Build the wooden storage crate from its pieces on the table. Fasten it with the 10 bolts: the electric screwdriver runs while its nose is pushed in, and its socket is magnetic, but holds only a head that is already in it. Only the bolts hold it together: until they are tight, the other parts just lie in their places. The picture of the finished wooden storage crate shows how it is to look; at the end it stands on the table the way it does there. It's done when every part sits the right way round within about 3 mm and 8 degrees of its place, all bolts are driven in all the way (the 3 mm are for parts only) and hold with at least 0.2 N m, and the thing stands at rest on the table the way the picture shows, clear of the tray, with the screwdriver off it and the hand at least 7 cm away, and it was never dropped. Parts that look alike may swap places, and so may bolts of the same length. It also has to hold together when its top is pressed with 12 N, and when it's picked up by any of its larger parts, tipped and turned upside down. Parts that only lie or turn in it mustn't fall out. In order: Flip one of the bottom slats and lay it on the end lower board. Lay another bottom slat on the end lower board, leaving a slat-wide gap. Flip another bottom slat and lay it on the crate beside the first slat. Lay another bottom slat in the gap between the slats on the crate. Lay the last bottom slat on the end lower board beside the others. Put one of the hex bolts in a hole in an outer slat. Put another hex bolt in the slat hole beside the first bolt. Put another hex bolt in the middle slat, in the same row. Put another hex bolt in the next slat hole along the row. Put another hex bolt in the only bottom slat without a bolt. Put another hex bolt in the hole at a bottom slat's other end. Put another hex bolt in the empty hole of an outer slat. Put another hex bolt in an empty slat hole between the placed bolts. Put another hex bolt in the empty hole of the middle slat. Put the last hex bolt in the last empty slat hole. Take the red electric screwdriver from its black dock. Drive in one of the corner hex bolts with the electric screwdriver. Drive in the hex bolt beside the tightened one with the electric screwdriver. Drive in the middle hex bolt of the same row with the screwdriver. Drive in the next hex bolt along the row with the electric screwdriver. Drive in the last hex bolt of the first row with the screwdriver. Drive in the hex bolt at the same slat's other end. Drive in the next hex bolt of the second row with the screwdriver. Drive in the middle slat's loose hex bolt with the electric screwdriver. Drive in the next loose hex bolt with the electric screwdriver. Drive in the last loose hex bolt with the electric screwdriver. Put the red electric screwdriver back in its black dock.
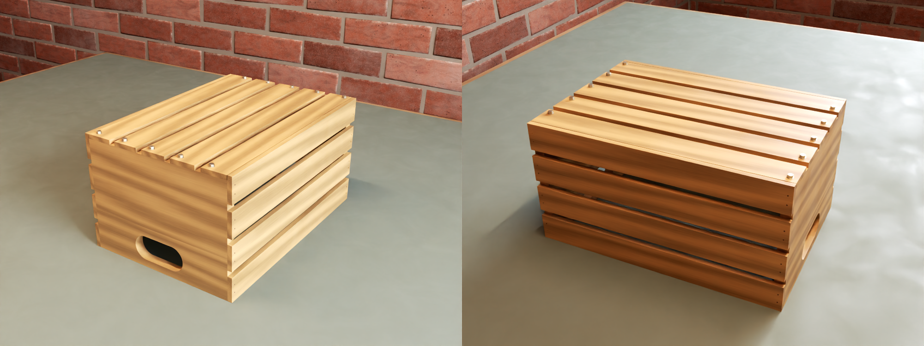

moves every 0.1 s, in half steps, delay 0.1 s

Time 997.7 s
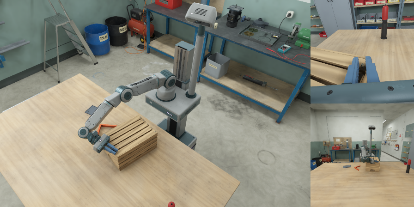C544 R444800454587524457455502411013e450756540

hold
hold
hold
hold
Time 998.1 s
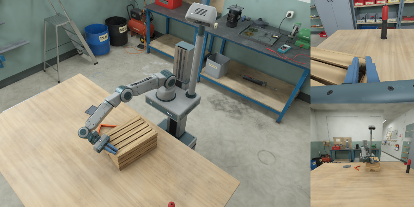C544 R444800454587524457455502411013e450756540

hold
hold
hold
hold
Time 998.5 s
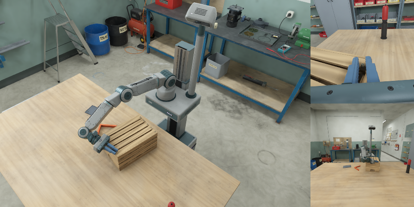C544 R444800454587524457455502411013e450756540

hold
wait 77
R499498501
R492486506
R483472515496498504500
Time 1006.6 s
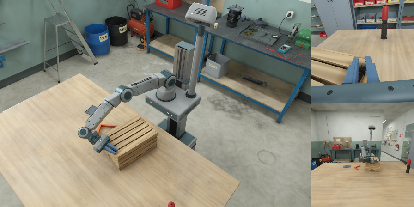C544 R443798455587524457455502411013e450756540

R479462537488494516500
R475460562480490530500
R469464586470484543500
R462474599463480551500
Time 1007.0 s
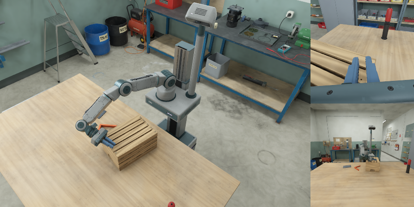C544 R438791468584536459465477409013e448742548

R461490603462474555500
R462502605464470556500
R465506604466466553500
R465506607468464552500
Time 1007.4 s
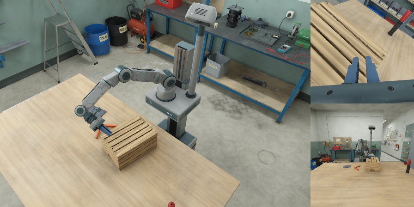C544 R430791489574556463498447415013e449725560

R464502606469462551500
R464502606471458552503
R462504605473454552500
R461504606476452549496
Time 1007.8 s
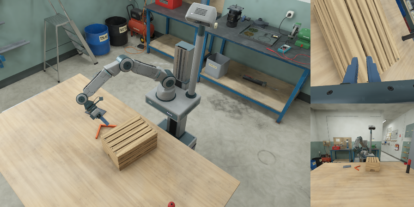C544 R423792510561573469541438433014e452712571

R462504605477452547500
R464504606479450546500
R465502604483446544500
R465500604486444544500
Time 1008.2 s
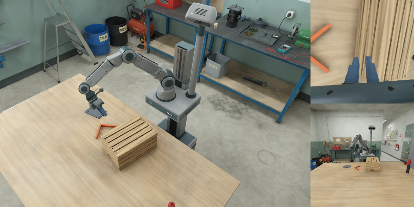C544 R416792529548585476574447459012e456703582

R462502605490442543500
R464506609491442541503
R462516607494440538500
R464526606497440538496
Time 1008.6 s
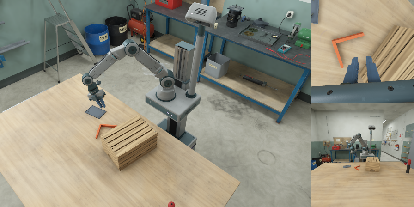C544 R408794550530594485595470497015e462697591

R465542602500440535500
R468556596504444531500
R470574584505450527500
R473586573506458522500
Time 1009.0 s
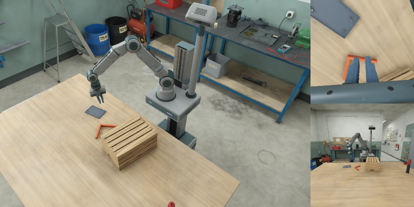C544 R401807571510599495592492538011e462696598

R476596560505464518500
R478602550505472515500
R481596537503478511500
R490584526504484507500
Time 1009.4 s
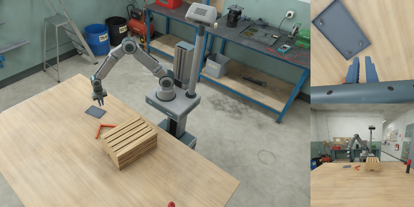C544 R397824580503600498584499554011e454703601

R493566516503490506500
R497554506
R500542500
R501534499
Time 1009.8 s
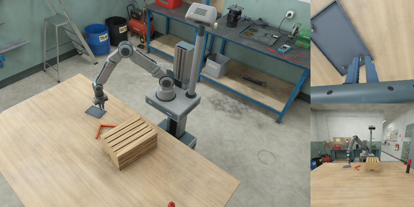C544 R396837582500600499582500558011e449710601

R500524500
R499514501
hold
hold
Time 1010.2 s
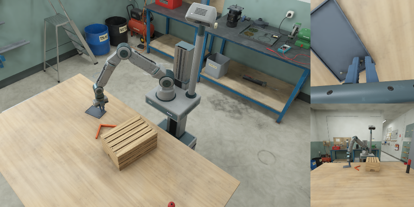C544 R396840582500600500582500558011e448712600

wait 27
R500502497
R500504497
R498506496
R494506495
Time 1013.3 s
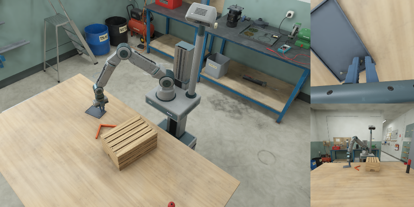C544 R396840582500600500582500558011e447712600

R493504493500498500500
R491502492
R490498493500500500505
R490494493
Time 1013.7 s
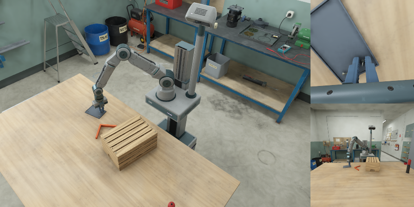C544 R395841580500600500581500558012e446713599

R493488496500500500528
R498480496
R501478499
R501486499
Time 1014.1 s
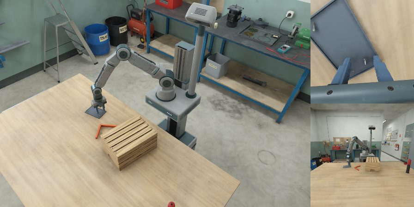C544 R393838579500600500581500558044e447712599

R500494500
hold
hold
hold
hold
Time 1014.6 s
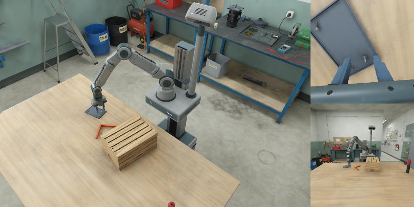C544 R393837579500600500581500558044e448711599

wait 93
R501502501500500500477
R502506507500498500500
R502512513500496500474
R500516511
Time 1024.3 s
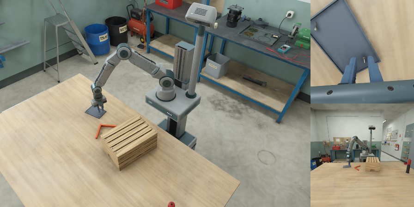C544 R394838581500600500580500559013e447712600

R500520506500498500500
R499516501
R500512500
hold
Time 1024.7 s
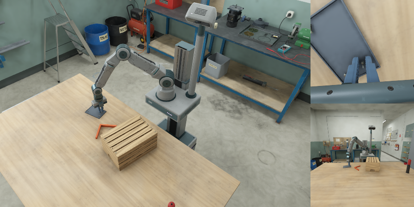C544 R394841581500600500580500560013e446714600

hold
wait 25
R499502501
R499504501
hold
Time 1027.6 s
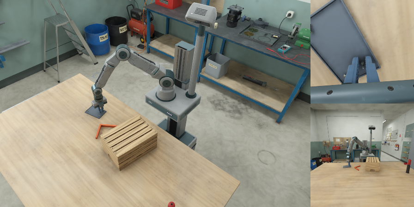C544 R394842581500600500580500560013e446715600

R500502500
R500502500501500501487
hold
R500502500500500500500
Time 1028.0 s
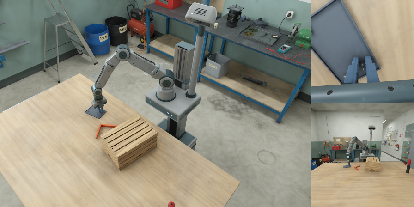C544 R393842582500600500580500560006e446714600

hold
hold
hold
hold
hold
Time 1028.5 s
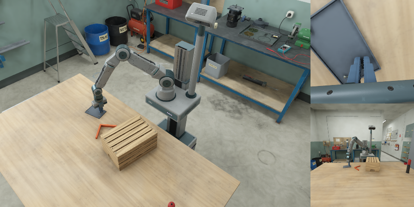C544 R393842582500600500580500560006e445715600

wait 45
R501500499
R501486499
R503468497
R507448487498508496500
R513438474497516492500
R517426456495530487500
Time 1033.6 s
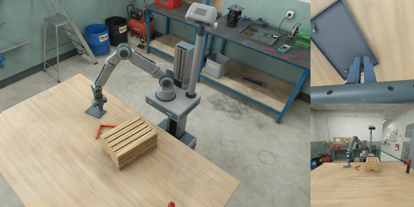C544 R394835580502600499582499557006e449709600

R521418440494540483500
R525414430494548478500
R526414426495550473500
R529414423496550472500
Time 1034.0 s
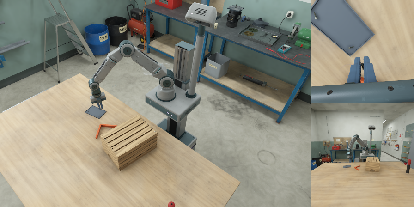C544 R400816566515599493595488528006e455703596

R530418416499552472500
R532426410502554469500
R534436403503558465500
R535446401506560462500
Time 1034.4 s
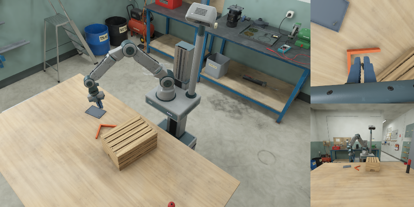C544 R405802551529595486595470496006e457701589

R534454400510560460500
R534466400514558459500
R532476398516556457500
R534486400517556456500
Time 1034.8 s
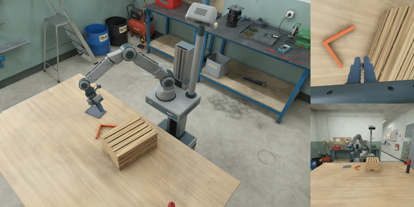C544 R413793528548584477570447452006e455706579

R534490400520554455500
R536494400524552454500
R538494401525548452500
R536496403527546451500
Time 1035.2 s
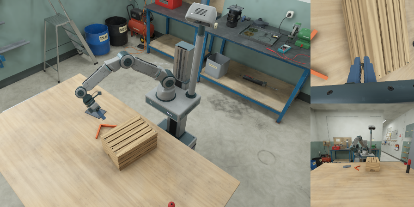C544 R420791508563571469529441424006e451715569

R536498403530544451500
R538500401532542448500
R538500401535538448500
R534500400535536448500
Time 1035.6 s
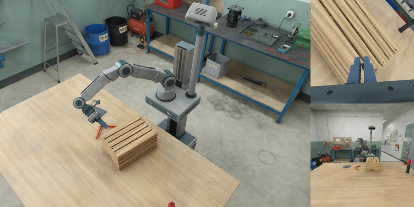C544 R427791491574556464491455411006e448727559

R531500400536534446500
R528502406537528449500
R528502414534524452500
R528510433526518464500
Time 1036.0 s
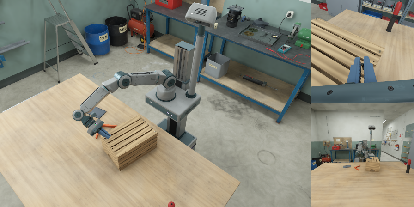C544 R434791469584536460460492409006e448743548

R524520454516512477500
R518526475508504488500
R512526487
R507518496500500500500
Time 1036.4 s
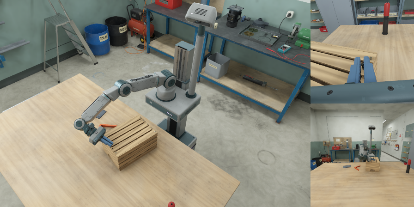C544 R438795463586530458455504411006e448750544

hold
hold
R500500500
hold
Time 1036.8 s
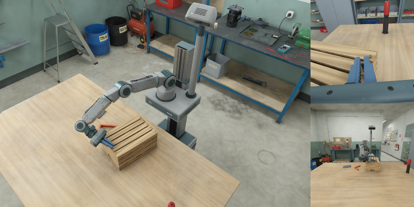C544 R438797462586530458455503411006e448750544

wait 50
R500502500
R500504500
R500506500
R499506501
R499506501
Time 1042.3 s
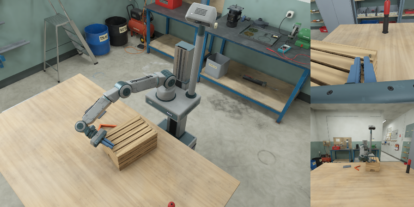C544 R438798462586530458455503411006e448751544

R499506499
hold
R500502500
hold
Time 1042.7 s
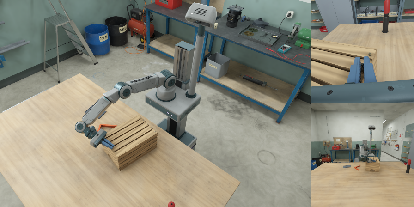C544 R438799462586530458455503411006e448752544

hold
R500500500
hold
hold
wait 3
